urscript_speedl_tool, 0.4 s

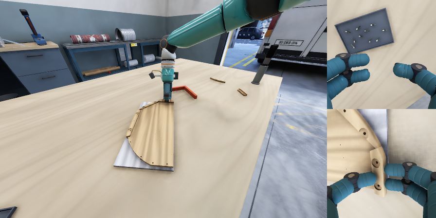R 17 274 437, -1 95 -31, 8 31 95, 9, tips 0 -15 129, 12 12 130, -12 11 131. L -316 140 -20, -1 100 0, 99 1 -17, 30, tips 0 24 129, 12 -23 131, -12 -23 131. Base. Head -45 36. Camera 292, 0 59 81, 100 0 0

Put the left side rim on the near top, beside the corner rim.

speedl(in_tool([0.000, -0.003, 0.005, 0.00, 0.00, 0.00]), a=5) # right
rq_move(236) # right
set_thumb([0.000, -0.017, 0.011]) # right
set_index([0.000, 0.012, 0.004]) # right
set_middle([0.000, 0.012, 0.005]) # right
speedl(in_tool([0.000, 0.000, 0.000, 0.00, 0.00, 0.00]), a=5) # left
rq_move(194) # left
set_thumb([0.000, 0.000, 0.000]) # left
set_index([0.000, 0.000, 0.000]) # left
set_middle([0.000, 0.000, 0.000]) # left
set_base([0.000, 0.000, 0.000])
set_head([0.00, 0.00])
